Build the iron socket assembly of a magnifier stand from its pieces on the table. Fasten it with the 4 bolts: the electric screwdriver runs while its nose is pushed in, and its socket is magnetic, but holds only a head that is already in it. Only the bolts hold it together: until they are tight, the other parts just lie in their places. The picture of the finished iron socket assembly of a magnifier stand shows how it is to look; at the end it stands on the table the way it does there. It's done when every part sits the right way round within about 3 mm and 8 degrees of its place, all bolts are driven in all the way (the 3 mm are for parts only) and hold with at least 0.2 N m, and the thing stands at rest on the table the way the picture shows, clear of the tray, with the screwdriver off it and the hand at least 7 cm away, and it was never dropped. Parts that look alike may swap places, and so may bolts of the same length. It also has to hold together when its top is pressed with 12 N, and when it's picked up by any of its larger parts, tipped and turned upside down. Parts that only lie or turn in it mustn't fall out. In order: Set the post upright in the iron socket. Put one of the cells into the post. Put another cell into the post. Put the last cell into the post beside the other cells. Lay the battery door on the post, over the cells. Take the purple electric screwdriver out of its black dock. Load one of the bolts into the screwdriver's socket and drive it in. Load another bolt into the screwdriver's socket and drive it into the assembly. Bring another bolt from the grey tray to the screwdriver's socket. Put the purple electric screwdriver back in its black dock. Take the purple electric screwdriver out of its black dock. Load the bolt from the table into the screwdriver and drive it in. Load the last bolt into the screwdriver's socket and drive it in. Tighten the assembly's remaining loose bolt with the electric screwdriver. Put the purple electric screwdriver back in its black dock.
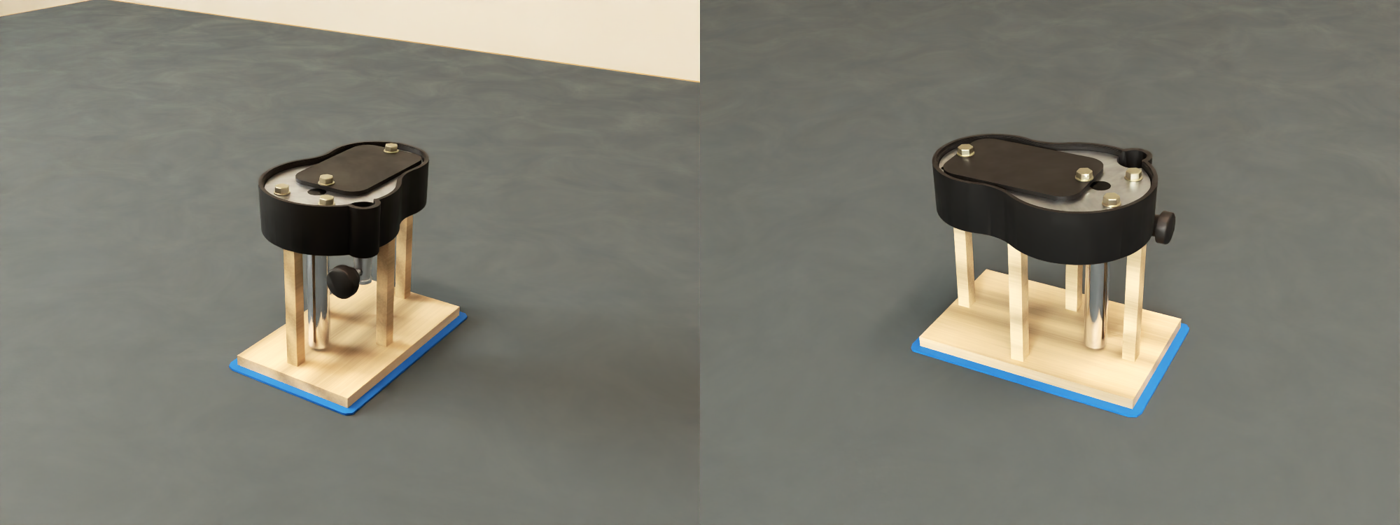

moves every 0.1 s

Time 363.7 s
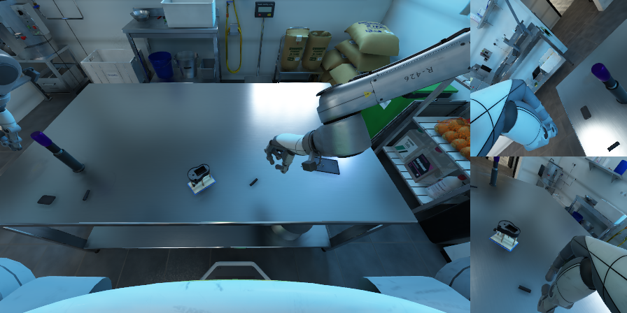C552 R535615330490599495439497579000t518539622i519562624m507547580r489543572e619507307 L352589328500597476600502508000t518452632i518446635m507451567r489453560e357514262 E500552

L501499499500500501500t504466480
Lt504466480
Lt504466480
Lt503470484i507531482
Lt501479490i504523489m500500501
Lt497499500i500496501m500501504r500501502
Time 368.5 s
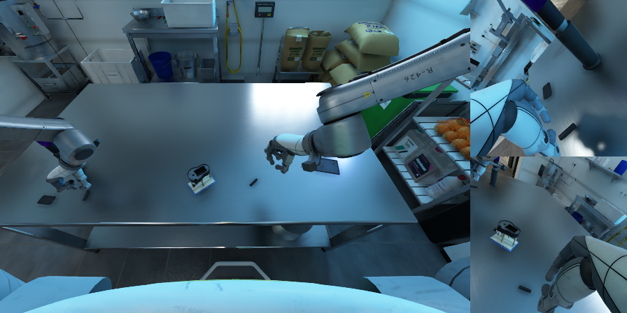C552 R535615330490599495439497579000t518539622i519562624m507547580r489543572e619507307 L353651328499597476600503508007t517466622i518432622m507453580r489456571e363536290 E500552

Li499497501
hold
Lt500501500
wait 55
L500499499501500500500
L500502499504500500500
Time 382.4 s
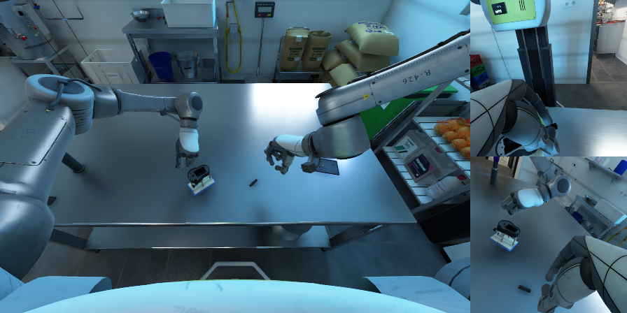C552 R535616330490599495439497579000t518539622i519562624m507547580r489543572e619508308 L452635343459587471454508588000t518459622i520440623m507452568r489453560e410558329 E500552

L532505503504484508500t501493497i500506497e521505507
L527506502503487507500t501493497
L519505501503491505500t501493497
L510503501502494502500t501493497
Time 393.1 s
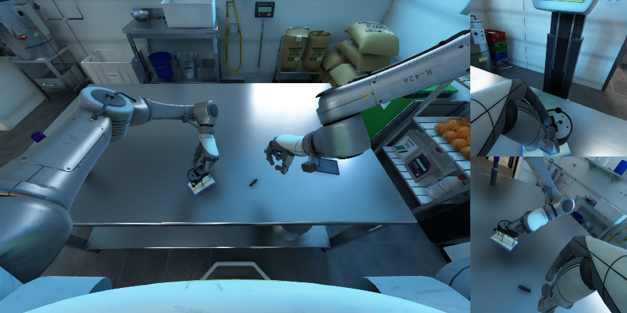C552 R535616330490599495439497579000t518539622i519562624m507547580r489543572e619507307 L465645345451578461436498577000t518459622i519440623m507452568r489453560e425567332 E500552

Lt500497499i501503499
Lt500499500i500501500
Lt500501500i500499500
hold
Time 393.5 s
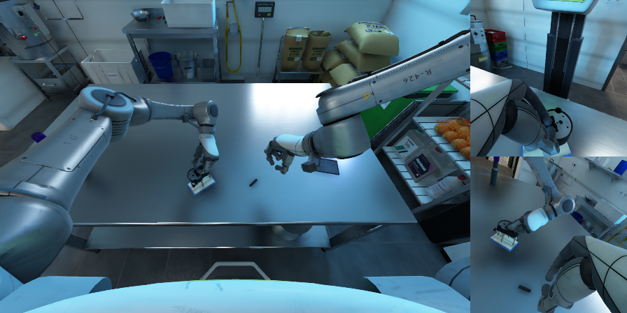C552 R535616330490599495439497579000t518539622i519562624m507547580r489543572e619507307 L465645345451578461436498577000t518459622i519439624m507452568r489453560e425567332 E500552

Lt500502500i500499500
Li500499500
Lt499505500i499497499
Li500498500
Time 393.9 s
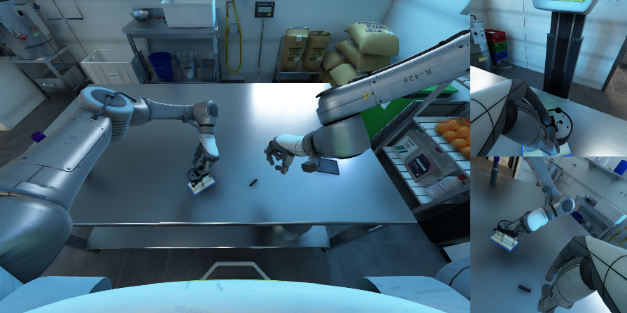C552 R535616330490599495439497579000t518539622i519562624m507547580r489543572e619507307 L465645345451578461436498577000t518459622i519438623m507452568r489453560e425567332 E500552

Lt499506501
Lt499506501
L499498500t499507502
L499497500
L499494500500500499500t499507502
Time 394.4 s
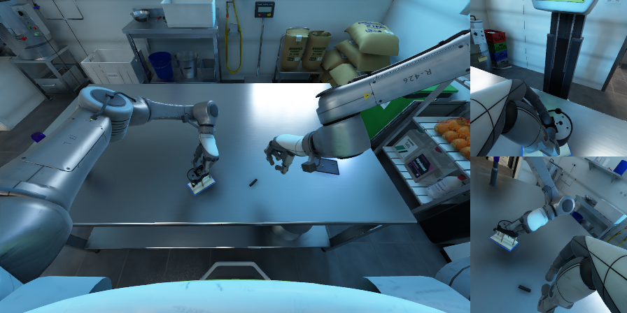C552 R535616330490599495439497579000t518539622i519562624m507547580r489543572e619507308 L465644345451578461436498577002t518463622i519436623m507452568r489453560e425567332 E500552

L498492499502501497500t499508502
L497493497504501494500t500498500i500501500m500501512r500503511
L496494496506500491500t501492498i500504498m500501510r500503509
L496495496507500489500t501490497i500505498m500500504r500501503
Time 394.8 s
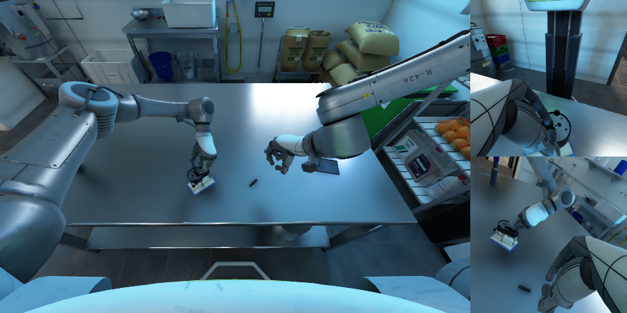C552 R535616330490599495439497579000t518539622i519562624m507547580r489543572e619507307 L465642344457584466436499577002t517464623i519437623m507453577r489456568e418563331 E500552

L495496496508501487500t501492497i501506497m500500497
L495496495509501486500t500495499i500503499
L495496496509501486500t500496499i501503499m500500497r500499497
L496497496509501486500t500498500i500501500m500500497
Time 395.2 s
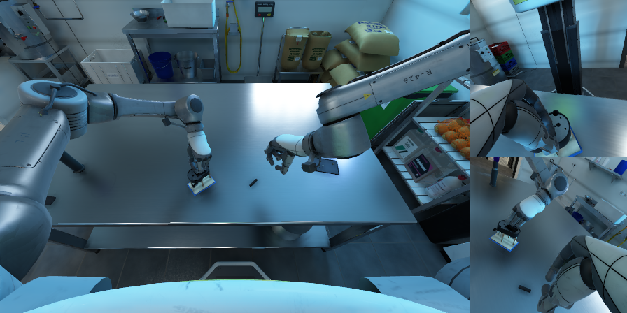C552 R535616330490599495439497579000t518539622i519562624m507547580r489543572e619507307 L464641343476595480438501579000t519456620i520442621m507453573r489455564e405560327 E500552

L496497496509501486500t500497500i501503500m500500497r500499497
L497497496507501488500t500498500i500502500m500500497r500499497
L497498496505500491500t500497499i500503499m500499497
L498501498504500494500t500496499i500504499r500499498
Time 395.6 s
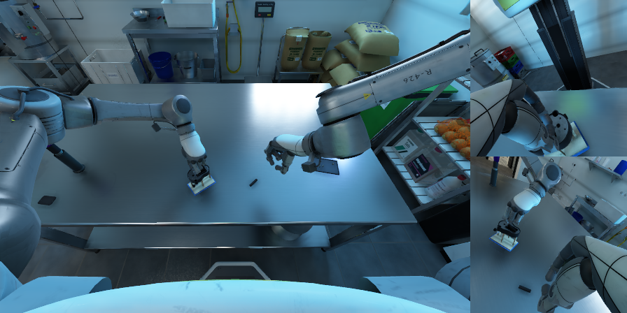C552 R535616330490599495439497579000t518539622i519562624m507547580r489543572e619507307 L463641343492599491439502579000t519456621i520443622m507452569r489454561e395560322 E500552

L499504499502500497500t500496499m500499498
L500506499t500496499
L501505500t500495498i501505498
L501504500t500495498
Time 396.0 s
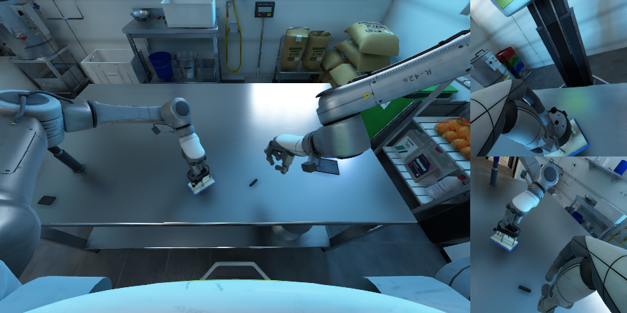C552 R535616330490599495439497579000t518539622i519562624m507547580r489543572e619507307 L463643343493599491439503579000t519455621i520443622m507451567r489453560e394561321 E500552

L500503499t500495498
L500501498t500495498
L501497499t500495499
L502496500
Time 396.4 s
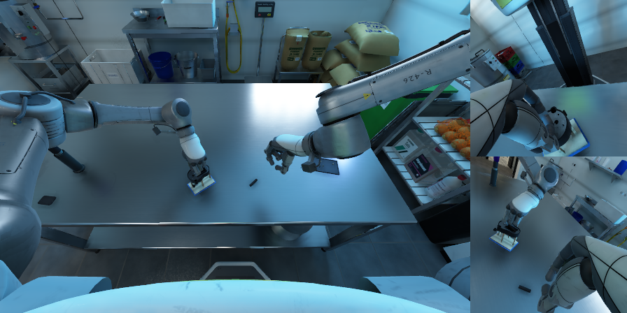C552 R535616330490599495439497579000t518539622i519562624m507547580r489543572e619507307 L464643343493599491439503579000t519455621i520443622m507452567r489453560e394562321 E500552

L502496501t500495498
L502498502t500494498i501505498
L502500502t500494498
L502502501t500494498
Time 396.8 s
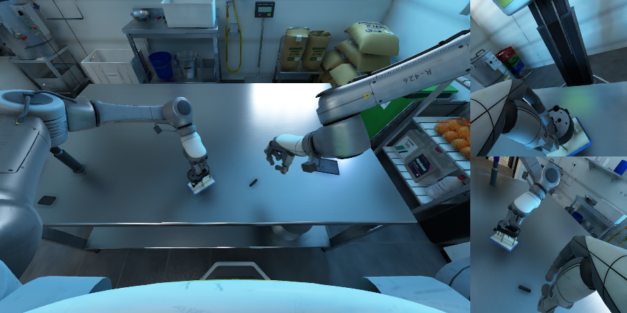C552 R535616330490599495439497579000t518539622i519562624m507547580r489543572e619507307 L464643344493599491439503579000t519455622i520443623m507452567r489453560e395562322 E500552

L502503500t501494498i501506497
L501504499t501494498
L500504499t501494498
L499504499t500496499i500505498
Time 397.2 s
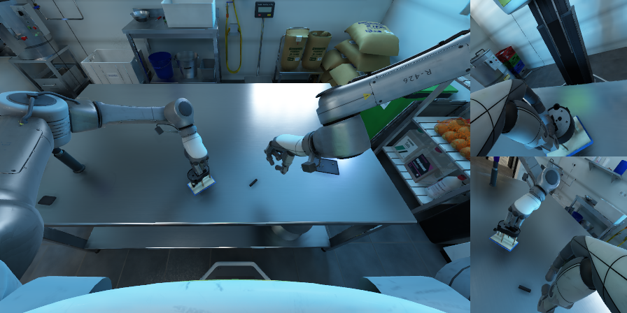C552 R535616330490599495439497579000t518539622i519562624m507547580r489543572e619507308 L465644344493599491439503579000t519454621i520443623m507452567r489453560e396562322 E500552

L499504499t500497500i500504499m500500502r500501502
Lm500501503
Lm500501503r500501503
Lt500497499m500500503
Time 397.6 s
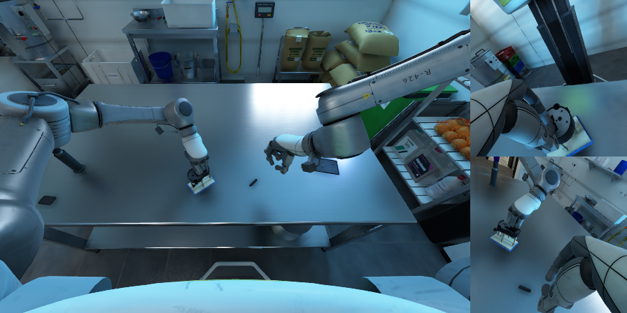C552 R535616330490599495439497579000t518539622i519562624m507547580r489543572e619507308 L465644344493599491439503579000t519454621i519443623m507453570r489454563e396563322 E500552

L499504499
hold
Lt500497500
Lt500497500
Lt500497500
Lt500497500
Lt500497500
Lt500497500
Lt500497500
Lt500497500
Lt500497500
Lt500497500
Lt500497500
Lt500497500
Lt500497500
Lt500497500
Lt500497500
Lt500497500
Lt500497500
Lt500497500
Lt500497500
Lt500497500
Lt500497500
Lt500497500
Lt500497500
Lt500497500
Lt500497500
Lt500497500
Lt500497500
Lt500497500
Lt500497500
Lt500497500
Lt500497500
Lt500497500
Lt500497500
Lt500497500
Lt500497500
Lt500497500
Lt500497500
Lt500497500
Lt500497500
Lt500497500
Lt500497500
Lt500497500
Lt500497500
Lt500497500
Lt500497500
Lt500497500
Lt500497500
Lt500497500
Lt500497500
Lt500497500
Lt500497500
L499503499t500497500
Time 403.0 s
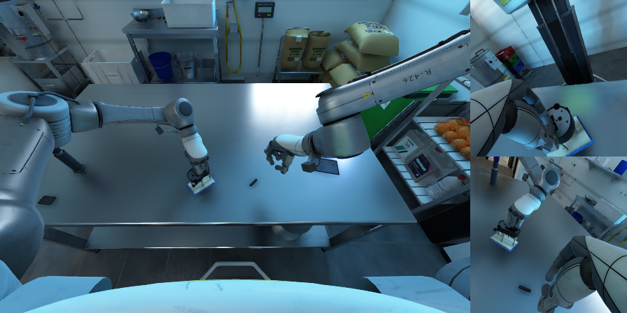C552 R535616330490599495439497579000t518539622i519562624m507547580r489543572e619507308 L465645344493599491439503579000t519455621i519443623m507452572r489454563e396563322 E500552

L499501499t500497500
L499499499
L499497500
L500495500t500496498i501505497
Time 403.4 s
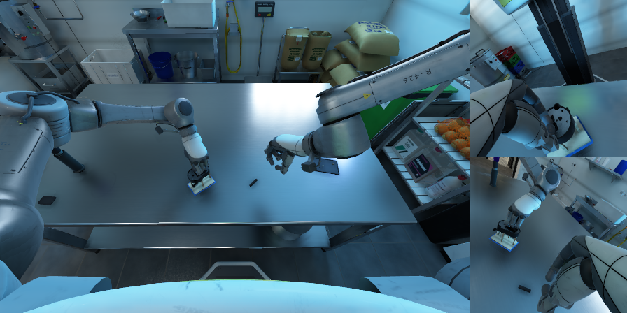C552 R535616330490599495439497579000t518539622i519562624m507547580r489543572e619507307 L465644344493599491439503579000t519455622i519443624m507452572r489454563e396562322 E500552

L504496501t500494498i501506497m500500499r500500499
L506498502t500493497i501507496m500500498r500500498
L506501503t500493498i501507497m500500497r500499498
L505503502t500493498r500499498
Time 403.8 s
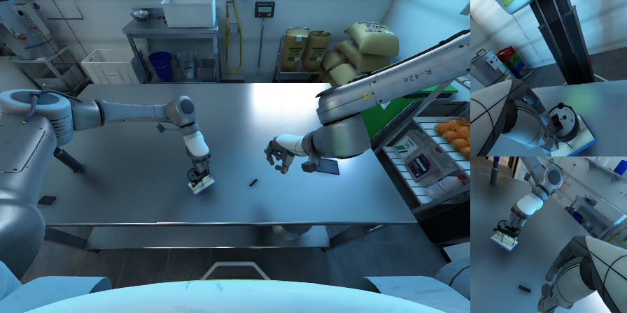C552 R535616330490599495439497579000t518539622i519562624m507547580r489543572e619507307 L467643346493599491439503579000t519455622i520443623m507452570r489454562e398562323 E500552

L503503500t500493498
L501503499m500499499
L500502499t501493497
Lt501493497
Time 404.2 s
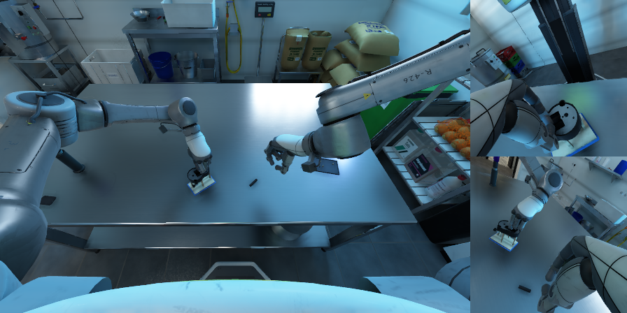C552 R535616330490599495439497579000t518539622i519562624m507547580r489543572e619507307 L468645346493599491439503579000t519455622i519443624m507451568r489453561e399563323 E500552

L499501500t501493497
L498501500t501493497
L498500500t500495498i501506497
L498500500t500497499i501504498m499501501r500501501
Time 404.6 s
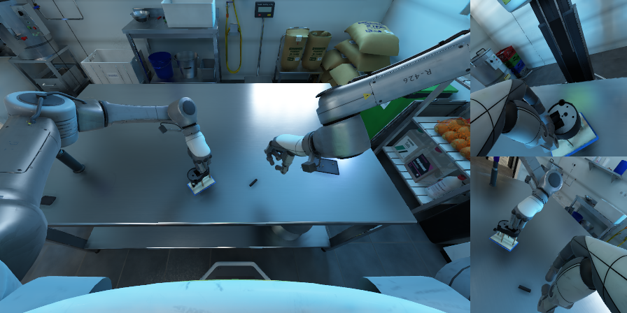C552 R535616330490599495439497579000t518539622i519562624m506547580r489543572e619507308 L467645346493599491439503579000t519453621i520444623m507451568r489453561e399563324 E500552

L498501501t500497499m499501502r500501502
L498501501t500497499m500501503
L498500500t500497499r500501502
L498499500t500497499m500500502
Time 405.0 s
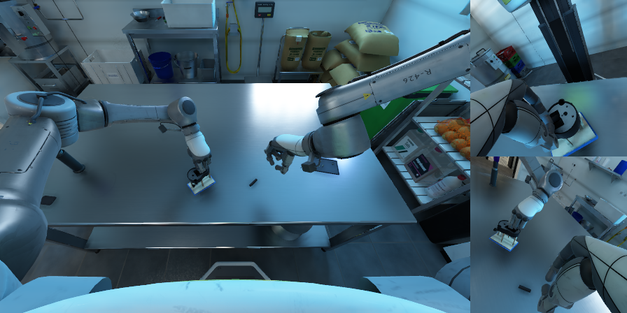C552 R535616330490599495439497579000t518539622i519562624m506547580r489543572e619507308 L467645347493599491439503579000t519453622i520444623m507452571r489455563e399563324 E500552

L498497499t500496499i501505498r500500501
L498495496t500496498i501506497m500500499r500499500
L496493494t500495498r500499499
L494494493t501494498i501507497m500500497r500499498
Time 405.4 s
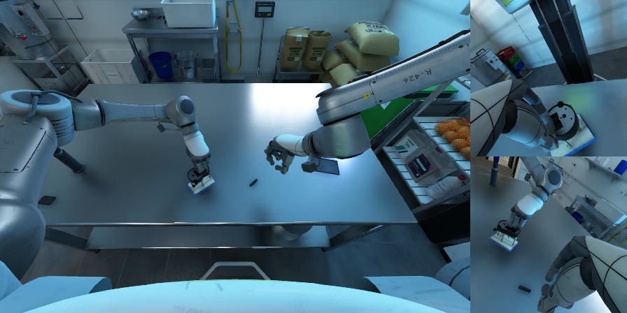C552 R535616330490599495439497579000t518539622i519562624m506547580r489543572e619507307 L466643346493599492439502579000t519453622i520444623m507452571r489454563e397562323 E500552

L493496491t500494498m500499498r500499498
L492499492t500494498m500499498r500499498
L491501493t501495498i501506497r500500499
L493503494t500495498
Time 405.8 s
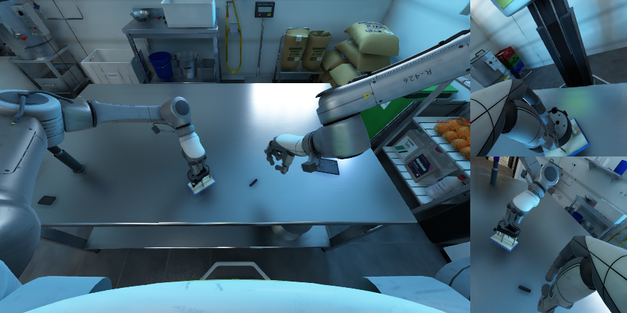C552 R535616330490599495439497579000t518539622i519562624m506547580r489543572e619507307 L463643343493599492439502579000t519453622i520445624m507451568r489453561e393561321 E500552

L496504496t500495498m500501501r500501501
L499504498t500495498
L501503500t500495498
L502501500t500495498
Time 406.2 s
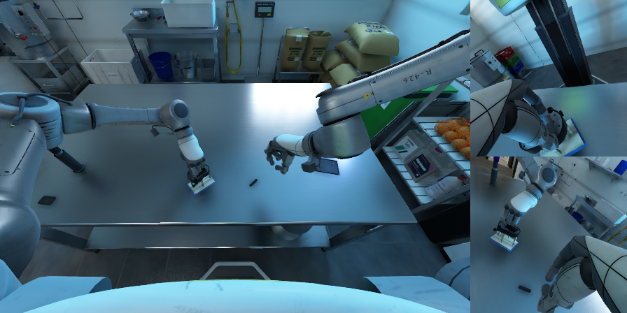C552 R535616330490599495439497579000t518539622i519562624m506547580r489543572e619507307 L462645342493599491439503579000t519453622i520445624m507452569r489454562e393562320 E500552

L502500500t500495498
L502500500t500495498
L502500500t500495498
L502499500t500495498
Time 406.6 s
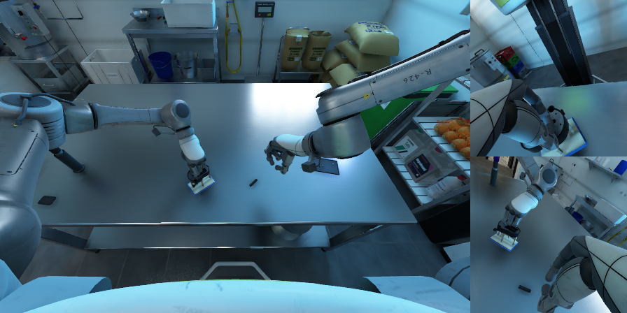C552 R535616330490599495439497579000t518539622i519562624m506547580r489543572e619507307 L463645343493599491439503579000t519453622i520445624m507452569r489454562e394562321 E500552

Lt500495498
L501499500t500495498
Lt500495498
L500498499t500495498
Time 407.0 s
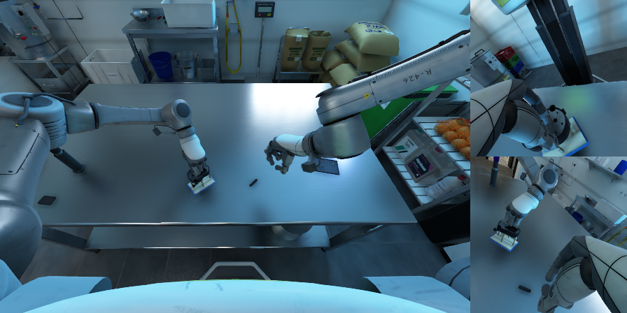C552 R535616330490599495439497579000t518539622i519562624m506547580r489543572e619507307 L463645343493599491439503579000t519453622i520445624m507452569r489454562e394563321 E500552

L499496499t500495498
L499495499t500495498
L500493499t500495498
L502491500t500495498
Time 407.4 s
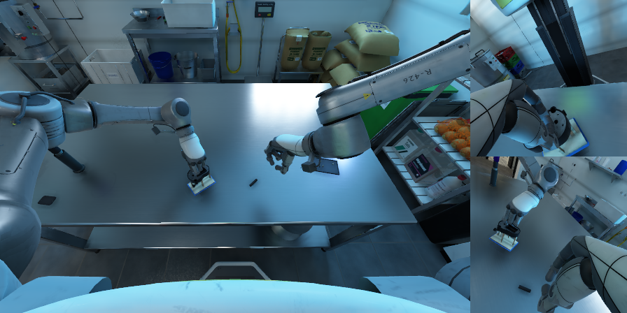C552 R535616330490599495439497579000t518539622i519562624m506547580r489543572e619507307 L463643343493599492439503579000t519453622i520445624m507452569r489454562e394561321 E500552

L504491501t500495498
L504493502t500495498
L503496501t500495498
Lt500495498
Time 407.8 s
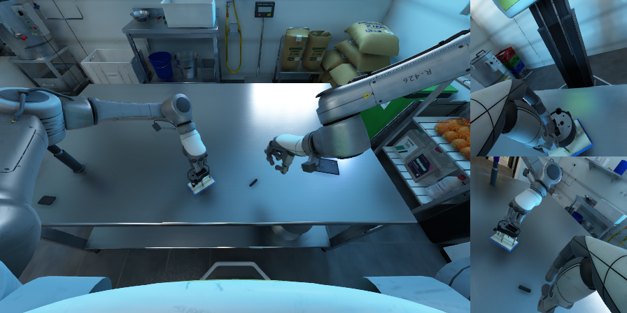C552 R535616330490599495439497579000t518539622i519562624m506547580r489543572e619507307 L464640344493599491439503579000t519453622i520445624m507452569r489454562e395560322 E500552

L500499499t500495498
Lt500495498
Lt500495498
Lt500495498
Lt500495498
Lt500495498
Lt500495498
Lt500495498
Lt500495498
Lt500495498
Lt500495498
Lt500495498
Lt500495498
Lt500495498
Lt500495498
Lt500495498
Lt500495498
Lt500495498
Lt500495498
Lt500495498
Lt500495498
Lt500495498
Lt500495498
Lt500495498
Lt500495498
Lt500495498
Lt500495498
Lt500495498
Lt500495498
Lt500495498
Lt500495498
Lt500495498
Lt500495498
Lt500495498
Lt500495498
Lt500495498
Lt500495498
Lt500495498
Lt500495498
Lt500495498
Lt500495498
Lt500495498
Lt500495498
Lt500495498
Lt500495498
Lt500495498
Lt500495498
Lt500495498
Lt500495498
Lt500495498
Lt500495498
Lt500495498
Lt500495498
Lt500495498
Lt500495498
Lt500495498
Lt500495498
Lt500495498
Lt500495498
Lt500495498
Lt500495498
Lt500495498
Lt500495498
Lt500495498
Lt500495498
Lt500495498
Lt500495498
Lt500495498
Lt500495498
Lt500495498
Lt500495498
Lt500495498
Lt500495498
Lt500495498
Lt500495498
Lt500495498
Lt500495498
Lt500495498
Lt500495498
Lt500495498
Lt500495498
Lt500495498
Lt500495498
Lt500495498
Lt500495498
Lt500495498
Lt500495498
Lt500495498
Lt500495498
Lt500495498
Lt500495498
Lt500495498
Lt500495498
Lt500495498
Lt500495498
Lt500495498
Lt500495498
Lt500495498
Lt500495498
Lt500495498
Lt500495498
Lt500495498
Lt500495498
Lt500495498
Lt500495498
Lt500495498
Lt500495498
Lt500495498
Lt500495498
Lt500495498
Lt500495498
Lt500495498
L500498499t500495498i500505497m500500501
L501495499t500499499i500501498m500500504r500501503
L507492499501500499500t500502500i500499500m500502506r500502507
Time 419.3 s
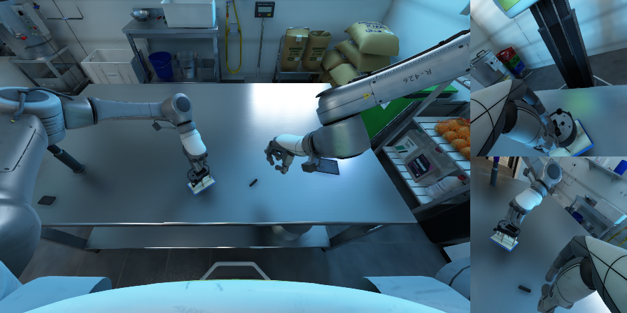C552 R535616330490599495439497579000t518539622i519562624m506547580r489543572e619507307 L465639344493599491439503579000t519453622i520444623m507452570r489454562e395560322 E500552

L519490498502499497500t499507500i499494500m500500506r500502509
L531489497504498496500t499504501i499497501m500500504
L540491497505497495500t499506500i499495500m500500502
L543496498505497494500t500502500i500498500m500500502e517503509
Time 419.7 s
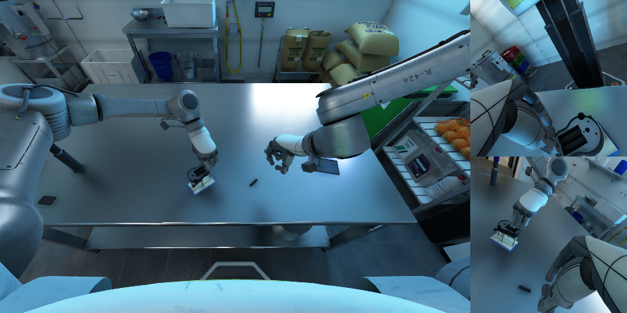C552 R535616330490599495439497579000t518539622i519562624m506547580r489543572e619507307 L477636344498600496437502578000t518459622i519440624m507453576r489457571e398559324 E500552

L545500497505497493500t499505500i499495500m500500502
L544504497505497493500t500502500i500498500m500500502
L541509498505497494500t499505500i499495500m499500502
L539515499506497494500t500502500i500498500m499500502
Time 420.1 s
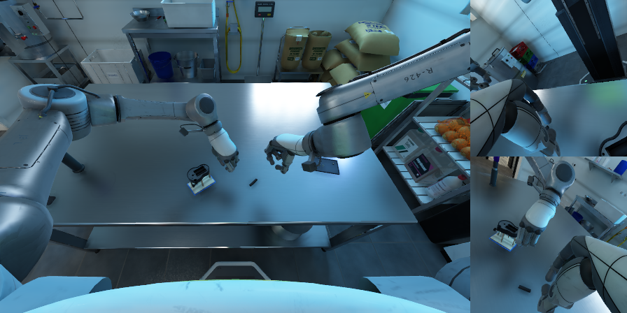C552 R535615330490599495439497579000t518539622i519562624m506547580r489543572e619507307 L496637344507600503434502575002t517463622i519436624m507453579r489456571e407562327 E500552

L538520498506497494500t499505500i499495500
L537522497505497494500t500502500i500498500
L537522498505497494500t499504500i499496500
L535520498505498494500
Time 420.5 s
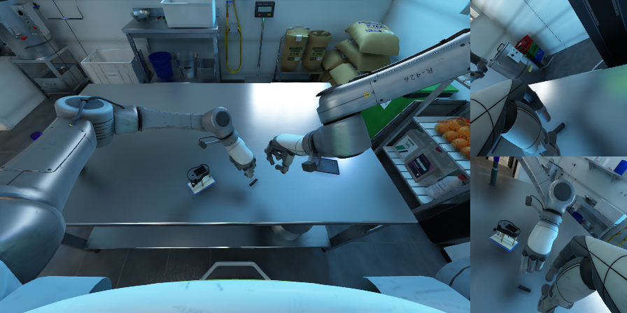C552 R535615330490599495439497579000t518539622i519562624m506547580r489543572e619507307 L513647343514598511431502572008t517467622i518431624m506453580r489456571e416571329 E500552

L528516499504498495500
L518510498503499496500
L508504498
hold
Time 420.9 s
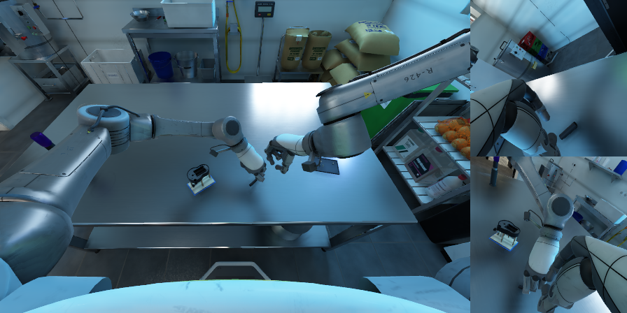C552 R535615330490599495439497579000t518539622i519562624m506547580r489543572e619507307 L522651343519597515430503571011t516469622i518429624m506453580r489456571e421576329 E500552

hold
hold
hold
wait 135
L500501499499500501500t500499500i500502500
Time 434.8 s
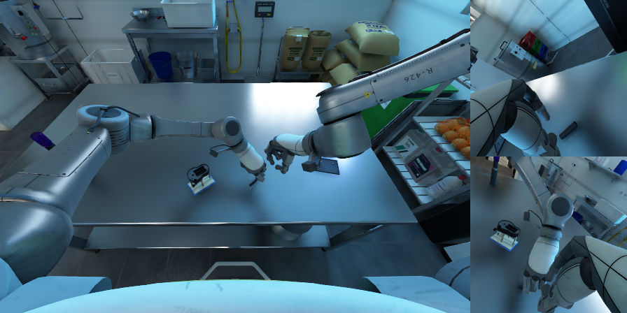C552 R535615330490599495439497579000t518539622i519562624m506547580r489543572e619507307 L522652343519597515430503571011t516469622i518429624m506453580r489456571e421576329 E500552

L501503499496500504500t500494499i501506498m500500498r500500499
L502506499493499507500t501488497i502513495m500500497r500500497
L503509499490499510500t502479492i504521489m500500496
L503511499489500512500t502480492i504519490m500500497r500500497
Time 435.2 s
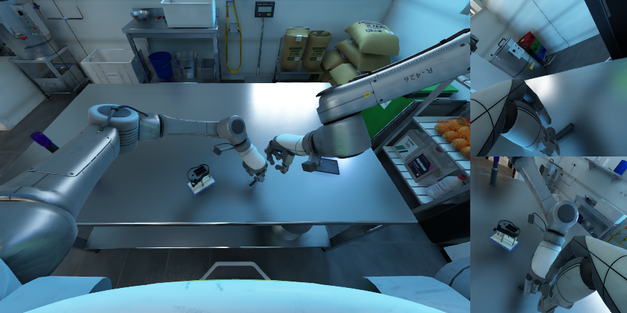C552 R535615330490599495439497579000t518539622i519562624m506547580r489543572e619507307 L523655343510599505429503571000t519457619i520442619m506454577r489456569e429576331 E500552

L503511500488500512500t501480492i503517492m500500497r500500497
L503509500489499511500t500487496i502511496m500500497r500500497
L503508499491499510500t501482493i503516492m500500497r500500497
L502508499494500508500t502479490i504518489m500500497r500499497
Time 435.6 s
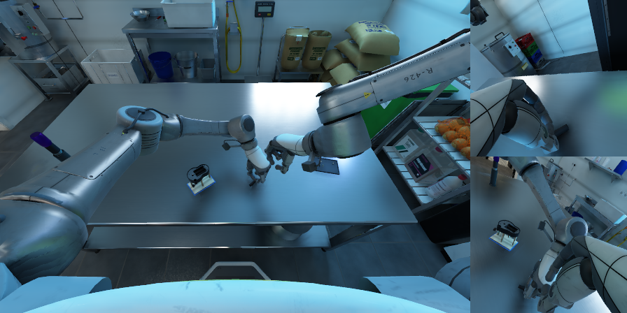C552 R535615330490599495439497579000t518539622i519562624m506547580r489543572e619507307 L523659342493599488428504570000t519454620i520444620m507453573r489456565e442579331 E500552

L501506499496500505500t502479489i504519488m500500497r500499497
L500504499t502478489i504520488m500500497r500499497
L499504498t502478489m500499498
L498503498t502478489i504520487m500499498r500499498
